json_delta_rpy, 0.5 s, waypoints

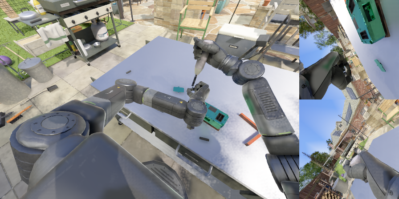R 529 174 363, -46 88 10, 89 46 2, 0, tips 36 64 103, 20 35 74, 6 34 74, -9 29 70, -21 27 69. L 529 111 158, 62 73 -30, -75 66 7, 0, tips 17 -40 106, 19 -53 108, 7 -43 72, -10 -41 64, -21 -40 58. Base. Head 36 50. Camera 87 46 588, 48 38 -79, 58 -81 -4

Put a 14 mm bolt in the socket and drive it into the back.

{"right": {"position": {"x": -2.3, "y": -0.3, "z": 1.7}, "rotation": {"roll": 0.2, "pitch": -0.4, "yaw": 2.0}, "thumb": {"thumb_x": -3.0, "thumb_y": 10.8, "thumb_z": -6.7}, "index": {"index_x": -0.9, "index_y": 8.8, "index_z": -21.9}, "middle": {"middle_x": -1.0, "middle_y": 6.2, "middle_z": -23.3}, "ring": {"ring_x": -2.1, "ring_y": 10.5, "ring_z": -23.6}, "little": {"little_x": -1.0, "little_y": 12.8, "little_z": -25.3}}, "left": {"position": {"x": -0.5, "y": 0.0, "z": -0.1}, "rotation": {"roll": -0.5, "pitch": -0.2, "yaw": -2.0}, "grip": 0.01, "thumb": {"thumb_x": -0.1, "thumb_y": -0.9, "thumb_z": -0.7}, "index": {"index_x": 0.0, "index_y": 0.8, "index_z": -0.4}, "middle": {"middle_x": 0.0, "middle_y": -0.1, "middle_z": 0.2}, "ring": {"ring_x": 0.0, "ring_y": 0.0, "ring_z": 0.1}, "little": {"little_x": 0.1, "little_y": -0.1, "little_z": 0.0}}, "base": {"forward": 0.1, "left": -0.1, "turn_left": 0.0}, "head": {"pan": -0.2, "tilt": 0.0}}
